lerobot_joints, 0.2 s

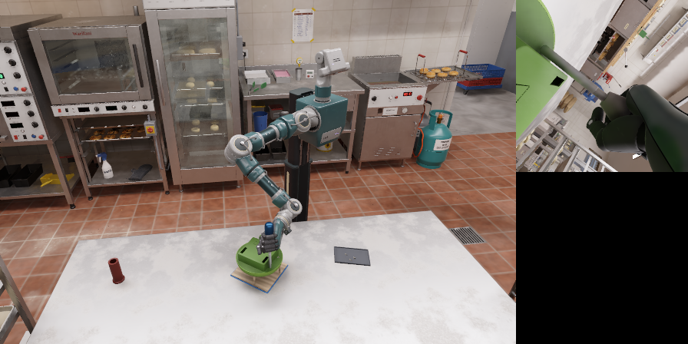R joints 32 89 -72 106 -4 -86 34, 360 -641 198, -30 -94 -13, 95 -28 -15, 0, tips 35 63 103, 20 36 70, 5 34 69, -9 31 65, -22 29 63. Torso joints 731. Base. Camera 1152 -1187 1069, -70 51 -50, 60 80 -2
{"j1.pos": 32.4, "j2.pos": 88.6, "j3.pos": -71.6, "j4.pos": 106.3, "j5.pos": -3.8, "j6.pos": -85.8, "j7.pos": 34.0, "grip.pos": 0, "thumb_x.pos": 35.4, "thumb_y.pos": 63.0, "thumb_z.pos": 102.8, "index_x.pos": 19.9, "index_y.pos": 36.0, "index_z.pos": 69.6, "middle_x.pos": 5.4, "middle_y.pos": 34.5, "middle_z.pos": 69.5, "ring_x.pos": -9.0, "ring_y.pos": 30.6, "ring_z.pos": 65.1, "little_x.pos": -21.6, "little_y.pos": 29.4, "little_z.pos": 63.3, "t1.pos": 731.3, "forward.pos": 0.0, "left.pos": 0.0, "turn_left.pos": 0.0}

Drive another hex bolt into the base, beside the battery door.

{"j1.pos": 32.7, "j2.pos": 88.6, "j3.pos": -71.3, "j4.pos": 106.8, "j5.pos": -3.9, "j6.pos": -86.7, "j7.pos": 33.2, "grip.pos": 0, "thumb_x.pos": 34.2, "thumb_y.pos": 65.3, "thumb_z.pos": 101.6, "index_x.pos": 21.7, "index_y.pos": 45.0, "index_z.pos": 55.6, "middle_x.pos": 5.2, "middle_y.pos": 46.6, "middle_z.pos": 59.7, "ring_x.pos": -10.2, "ring_y.pos": 43.7, "ring_z.pos": 53.2, "little_x.pos": -21.4, "little_y.pos": 39.4, "little_z.pos": 47.3, "t1.pos": 731.4, "forward.pos": 0.0, "left.pos": 0.0, "turn_left.pos": 0.0}
